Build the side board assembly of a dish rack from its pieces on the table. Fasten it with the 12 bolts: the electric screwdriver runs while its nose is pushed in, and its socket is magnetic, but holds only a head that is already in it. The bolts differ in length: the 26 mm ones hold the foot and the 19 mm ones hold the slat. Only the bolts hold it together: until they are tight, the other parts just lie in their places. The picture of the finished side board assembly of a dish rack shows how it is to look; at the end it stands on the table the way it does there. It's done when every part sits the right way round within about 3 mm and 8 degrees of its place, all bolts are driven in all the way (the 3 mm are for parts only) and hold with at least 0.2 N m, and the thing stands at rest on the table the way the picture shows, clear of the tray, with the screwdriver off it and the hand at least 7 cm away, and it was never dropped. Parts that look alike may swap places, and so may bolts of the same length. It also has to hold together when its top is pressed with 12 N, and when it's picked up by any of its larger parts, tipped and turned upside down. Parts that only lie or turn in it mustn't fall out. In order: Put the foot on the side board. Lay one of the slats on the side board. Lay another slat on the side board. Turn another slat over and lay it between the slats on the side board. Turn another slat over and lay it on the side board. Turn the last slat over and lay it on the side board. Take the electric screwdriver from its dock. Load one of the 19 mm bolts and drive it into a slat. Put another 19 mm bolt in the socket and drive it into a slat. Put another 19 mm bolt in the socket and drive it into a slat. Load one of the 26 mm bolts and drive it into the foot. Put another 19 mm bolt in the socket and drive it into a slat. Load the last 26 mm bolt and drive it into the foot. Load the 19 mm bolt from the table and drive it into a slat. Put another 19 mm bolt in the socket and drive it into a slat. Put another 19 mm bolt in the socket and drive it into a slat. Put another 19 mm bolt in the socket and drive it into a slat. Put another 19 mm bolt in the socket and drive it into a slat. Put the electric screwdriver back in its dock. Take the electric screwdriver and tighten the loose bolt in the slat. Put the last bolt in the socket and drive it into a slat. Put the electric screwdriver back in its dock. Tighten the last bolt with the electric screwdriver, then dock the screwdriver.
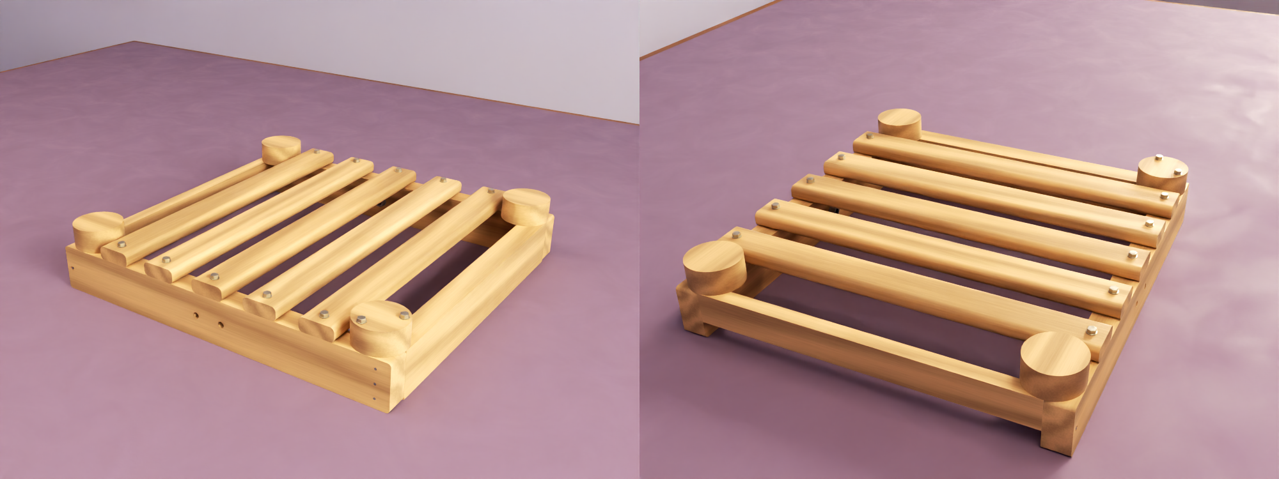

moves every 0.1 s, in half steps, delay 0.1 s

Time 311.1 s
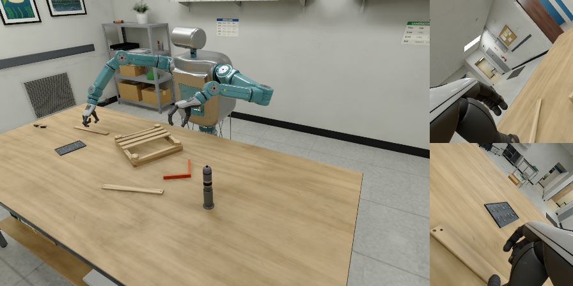C530 R298680636500600500459500409029t516516607i516577608m507543574e351584684 L455627520464591477578542546044t515483624i524424626m507424625e558611564

hold
hold
hold
hold
hold
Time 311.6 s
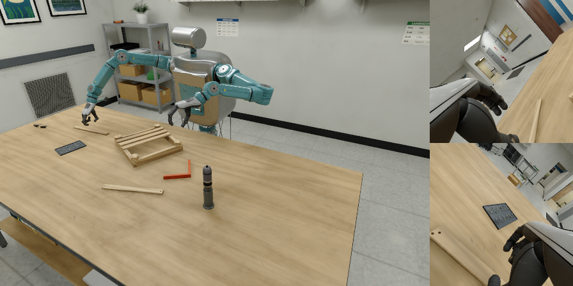C530 R297678635500600500459500409029t516516607i516577608m507543574e351583684 L455627520464591478578542546044t515483624i524424626m507424625e558610564

hold
hold
R500498500
R499486502e501490510
R499472502
R500452500e507464514
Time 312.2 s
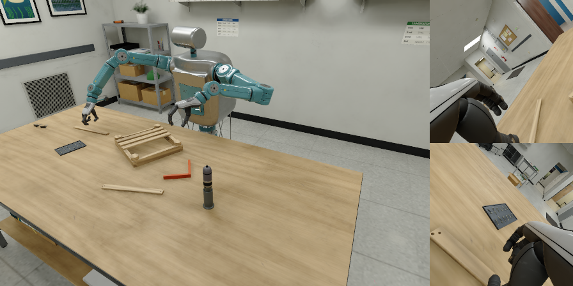C530 R297677636500600500460500409029t516516607i516577608m507543574e351582685 L455627520464591478578542546044t515483624i524424626m507424625e558610564

R501434498e511454519 Le502496501
R500426500
R501438503e513460516
R498444499
R501464503
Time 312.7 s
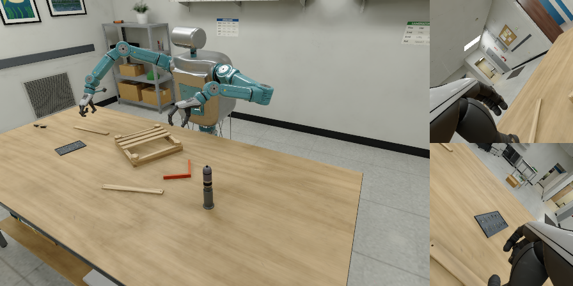C530 R297661635500600500459500409029t516516607i516577608m507543574e354572689 L455627520464591478578542546044t515483624i524424626m507424625e559610564

R500484500
hold
hold
hold
hold
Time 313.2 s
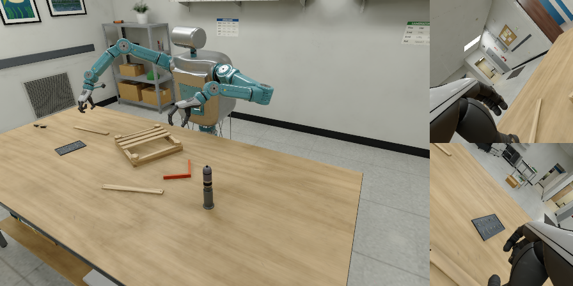C530 R297657636500600500459500409029t516516607i516577608m507543574e355569690 L455627520464591478578542546044t515483624i524424626m507424625e559609564

hold
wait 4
R497498505499502502500
R491494513498502503500
R484490525494504506500
R476486537493504507500
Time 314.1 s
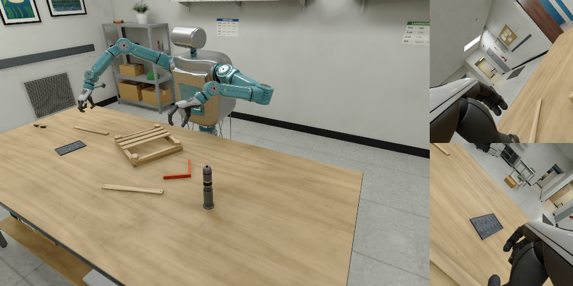C530 R296656638499600499459498409029t516516607i516577608m507543574e355569691 L455627520464591478578542546044t515483624i524424626m507424625e559609564

R470484550492506509500
R468484560488508511500
R468488570485510512500e500506577
R471494577485512512500
R475502579485512512500e504520589
